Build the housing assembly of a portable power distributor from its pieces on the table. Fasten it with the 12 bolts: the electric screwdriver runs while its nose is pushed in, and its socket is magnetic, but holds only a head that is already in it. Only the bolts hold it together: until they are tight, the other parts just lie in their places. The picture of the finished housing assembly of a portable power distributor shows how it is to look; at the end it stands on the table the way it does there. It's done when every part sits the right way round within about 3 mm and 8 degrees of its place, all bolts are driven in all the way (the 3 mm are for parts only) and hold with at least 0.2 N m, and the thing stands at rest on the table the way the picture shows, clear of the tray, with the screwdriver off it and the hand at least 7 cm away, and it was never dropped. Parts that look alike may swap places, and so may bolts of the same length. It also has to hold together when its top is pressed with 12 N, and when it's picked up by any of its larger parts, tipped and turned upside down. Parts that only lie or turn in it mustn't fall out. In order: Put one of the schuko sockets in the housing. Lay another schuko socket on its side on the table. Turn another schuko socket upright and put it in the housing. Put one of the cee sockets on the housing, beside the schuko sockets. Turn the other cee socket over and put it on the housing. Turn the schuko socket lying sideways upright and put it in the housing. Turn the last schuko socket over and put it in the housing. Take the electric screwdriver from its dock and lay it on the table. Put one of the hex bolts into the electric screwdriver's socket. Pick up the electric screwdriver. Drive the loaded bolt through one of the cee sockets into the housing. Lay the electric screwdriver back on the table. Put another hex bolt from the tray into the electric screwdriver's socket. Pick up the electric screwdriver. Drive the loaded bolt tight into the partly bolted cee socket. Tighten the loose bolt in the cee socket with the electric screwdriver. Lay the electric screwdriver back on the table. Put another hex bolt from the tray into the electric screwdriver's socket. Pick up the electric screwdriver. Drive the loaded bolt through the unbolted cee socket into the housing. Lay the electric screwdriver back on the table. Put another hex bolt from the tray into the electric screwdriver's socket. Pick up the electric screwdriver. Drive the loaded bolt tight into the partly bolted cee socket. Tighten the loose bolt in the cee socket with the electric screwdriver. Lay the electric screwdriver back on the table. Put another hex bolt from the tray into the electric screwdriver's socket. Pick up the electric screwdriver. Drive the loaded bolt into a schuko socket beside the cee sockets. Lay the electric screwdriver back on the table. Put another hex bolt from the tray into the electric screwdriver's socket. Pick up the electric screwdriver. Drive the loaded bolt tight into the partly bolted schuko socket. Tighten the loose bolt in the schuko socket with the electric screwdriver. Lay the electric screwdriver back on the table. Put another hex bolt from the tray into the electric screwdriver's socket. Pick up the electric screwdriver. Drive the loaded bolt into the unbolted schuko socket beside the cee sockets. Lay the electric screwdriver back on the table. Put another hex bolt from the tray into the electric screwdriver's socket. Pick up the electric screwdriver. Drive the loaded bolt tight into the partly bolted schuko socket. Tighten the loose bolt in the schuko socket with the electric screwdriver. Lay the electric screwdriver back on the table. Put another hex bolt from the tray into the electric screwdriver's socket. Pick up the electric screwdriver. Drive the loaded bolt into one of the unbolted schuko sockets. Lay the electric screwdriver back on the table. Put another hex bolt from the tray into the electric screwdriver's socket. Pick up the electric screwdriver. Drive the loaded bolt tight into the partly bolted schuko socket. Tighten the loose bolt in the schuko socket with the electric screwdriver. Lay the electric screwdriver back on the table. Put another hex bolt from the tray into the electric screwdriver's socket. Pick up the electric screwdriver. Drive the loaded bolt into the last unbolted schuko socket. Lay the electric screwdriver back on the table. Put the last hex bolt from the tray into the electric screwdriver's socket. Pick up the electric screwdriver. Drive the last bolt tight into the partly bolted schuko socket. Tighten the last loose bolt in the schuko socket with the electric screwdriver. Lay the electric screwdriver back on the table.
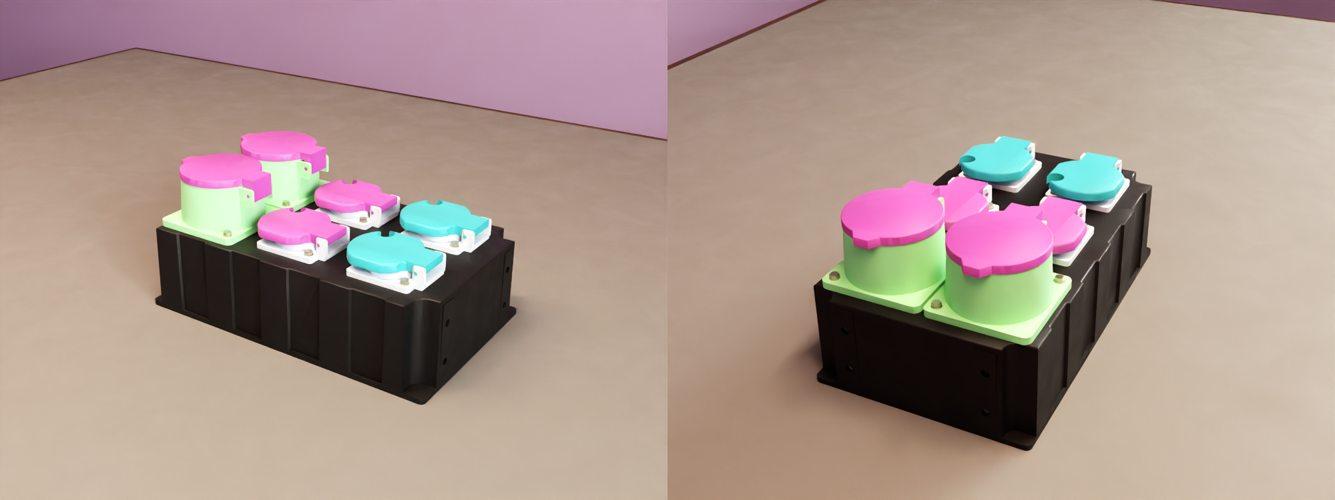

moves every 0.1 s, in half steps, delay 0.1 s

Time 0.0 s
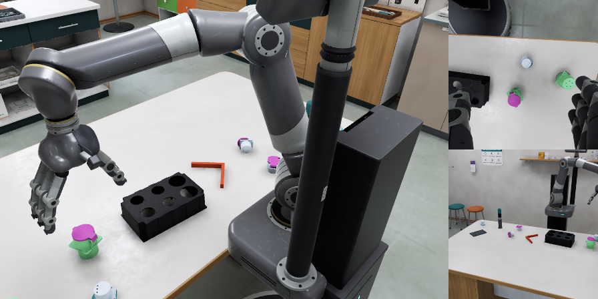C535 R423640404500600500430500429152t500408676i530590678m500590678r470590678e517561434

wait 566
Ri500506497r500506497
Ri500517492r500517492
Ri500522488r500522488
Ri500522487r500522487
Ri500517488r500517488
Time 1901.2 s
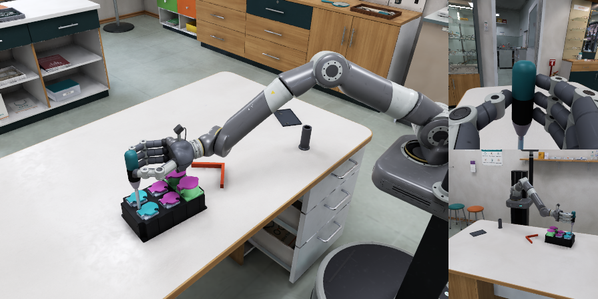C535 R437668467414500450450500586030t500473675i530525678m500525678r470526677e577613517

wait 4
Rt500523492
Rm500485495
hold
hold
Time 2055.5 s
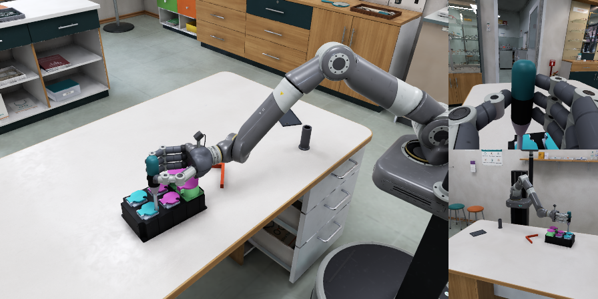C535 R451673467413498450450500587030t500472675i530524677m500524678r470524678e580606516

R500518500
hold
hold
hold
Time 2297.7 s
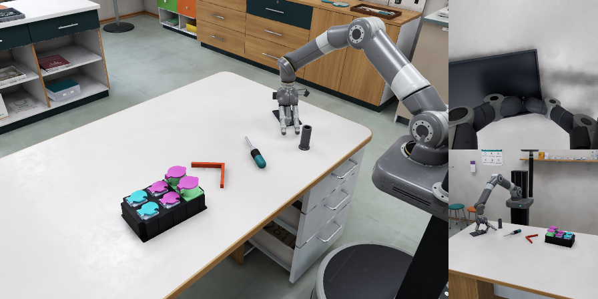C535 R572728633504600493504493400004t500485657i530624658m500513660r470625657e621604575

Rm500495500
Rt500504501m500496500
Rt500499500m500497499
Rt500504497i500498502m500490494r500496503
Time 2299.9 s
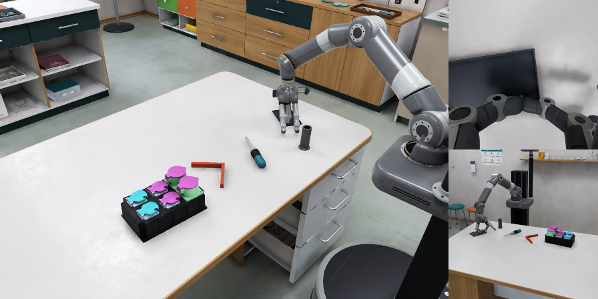C535 R572725633504600492504492400000t500489657i530615664m500506660r470615665e621603574

hold
Ri500502498
hold
hold
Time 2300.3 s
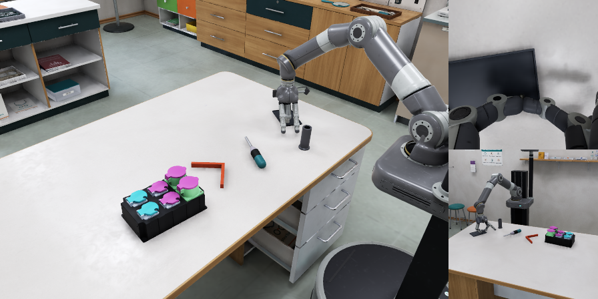C535 R572725633504600492504492400000t500489657i530616664m500506660r470615664e621603574

hold
hold
Ri500505496
hold
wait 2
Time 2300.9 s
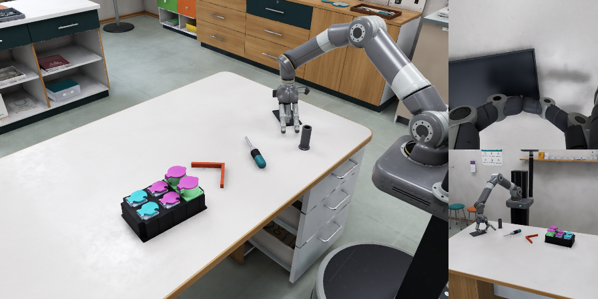C535 R572725633504600492504492400000t500489657i530617664m500506660r470615664e621603574

hold
R497498497500502500500i500502498
R494492495500506500500r500498501
R482488487499514502500i500501499r500497502
R468488479499522502500i500501499r500495503
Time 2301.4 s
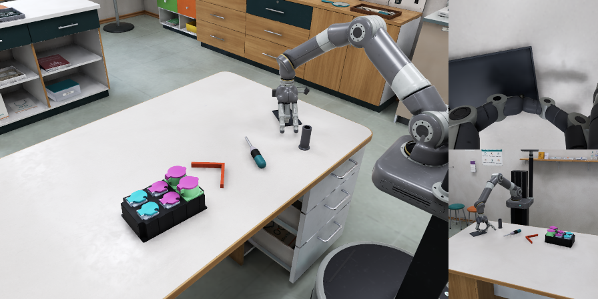C535 R571724632504600492501492400000t500489657i530615665m500506660r470614665e621602574

R452488467497534500500i500500499r500495504
R438486459496544502500i500499500r500494504
R435488456497548503500m500499500r500494504e466494472
R436492455497550503500
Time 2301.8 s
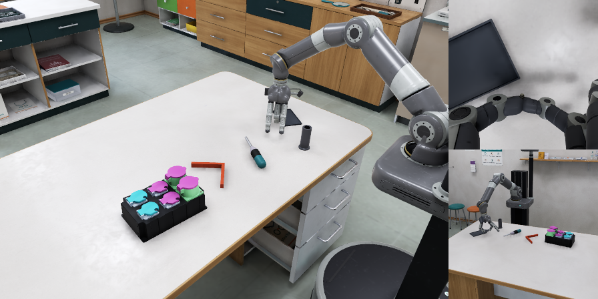C535 R559722625500599489473489404000t500489657i530609670m500506660r470608669e617601570

R435494453497552503500t500501499i500506496r500499501
R435492456497552503500i500507495m500499500r500502499
R434492455498552506500i500507495m500500499r500503498
R432494453498552506500i500505496m500501500r500503498
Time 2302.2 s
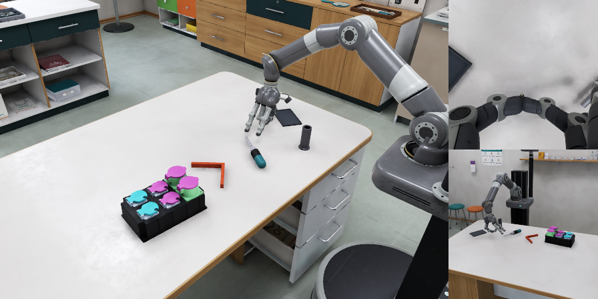C535 R543720613492599489434486426000t500489657i530612668m500506660r470607670e609600562

R430496452499552504500t500502499m500499500r500503498
R432496453500552506500i500504497
R441504458500546506500r500502499
R452512467500538503500r500502499
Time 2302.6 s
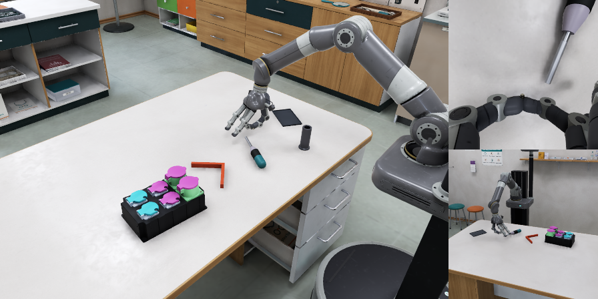C535 R529719604486599492413484453000t500489657i530614666m500507660r470610668e603599556

R464520475500526503500
R474520484500518503500i500501499r500501499
R489518491i500501499
R495514496
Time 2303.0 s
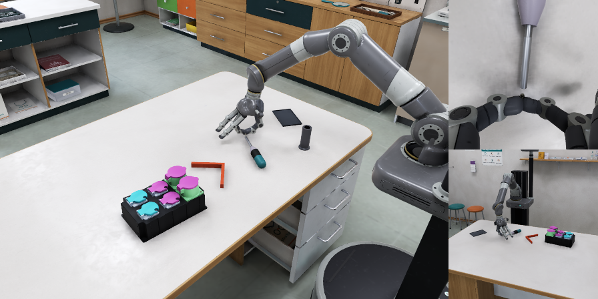C535 R522724600483598495406483471000t500489657i530615665m500507660r470611667e598601551

R498508499
R500502500502500501500
hold
hold
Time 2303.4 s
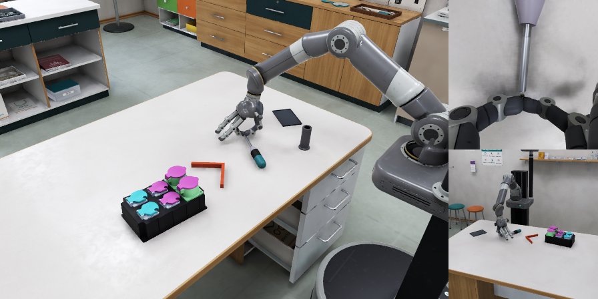C535 R522725599483598496406482470000t500489657i530614666m500507660r470612667e598601551

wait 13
R503500497499504502500
R505500494497506503500
R505498494
R502500494
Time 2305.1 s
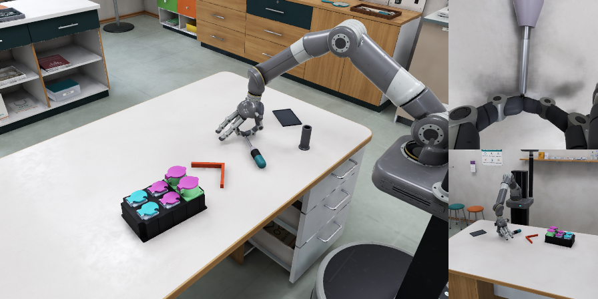C535 R523725598481598495406481473000t500489657i530614666m500507660r470612667e599600551

R501500496
R501500496
R501500496498500506500
R501500496494500513500
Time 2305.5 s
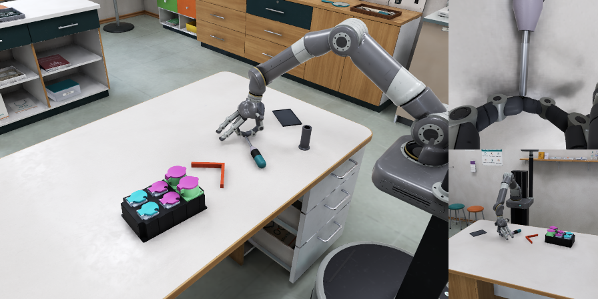C535 R523725598481598495406481473000t500489657i530614666m500507660r470612667e599600551

R503498500493500518500
R503498500496500517500
R501498498498500512500
hold
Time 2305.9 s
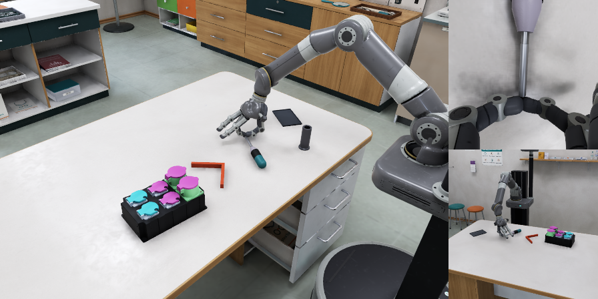C535 R523725597471595492408469474000t500489658i530614666m500506660r470612667e605597556

R499500502499500502500
R498500506
R498500509
R499500510
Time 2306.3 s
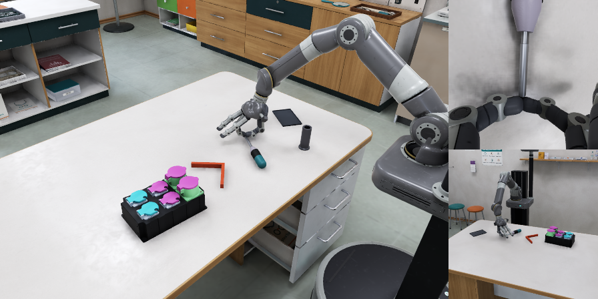C535 R522725598468594491409467474000t500489658i530614666m500506660r470612667e606598557

R498498509
R499498507
R499498504t500501500m500498499
hold
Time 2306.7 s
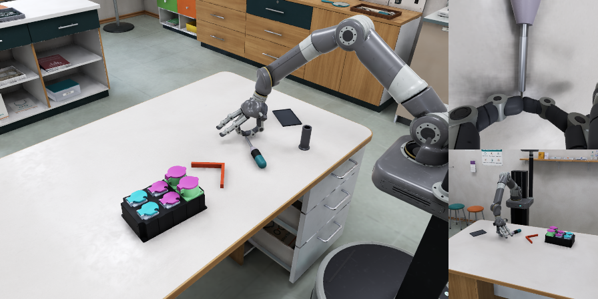C535 R522725599469594491409467474000t500489657i530614666m500506660r470612667e605598558

hold
hold
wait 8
Rt500501499i500505496r500501499
Rt500499499m500502499r500505496
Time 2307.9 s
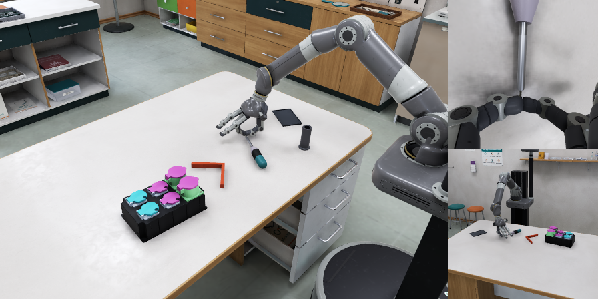C535 R522724600468594491409467474000t500489658i530614666m500506660r470612667e605598558

Rt500495500i500505496m500507500r500510492
Rt500494500i500505496m500508500r500512491
Ri500505496
Ri500505496r500504497
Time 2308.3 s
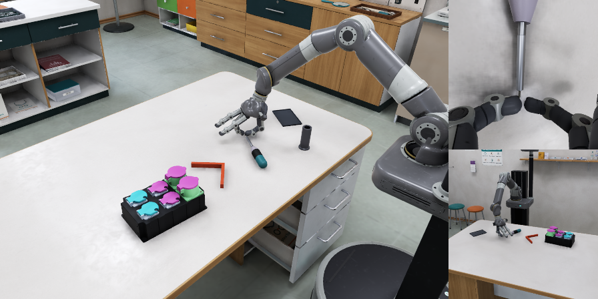C535 R522724599468594491409467474005t500485658i530619662m500513660r470623658e605598558

Ri500505495m500502500
Rm500501500
Ri500504496
R499500504i500503497
R498496509i500503497
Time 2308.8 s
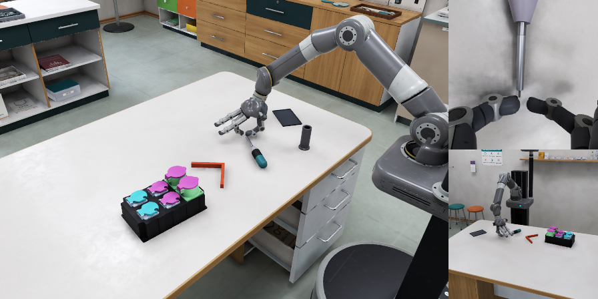C535 R522724599468594491409467474009t500483658i530620661m500515660r470625657e605598558

R497488510
R498476509i500503497e498492490
R498460506i500503497
R498452506i500503497
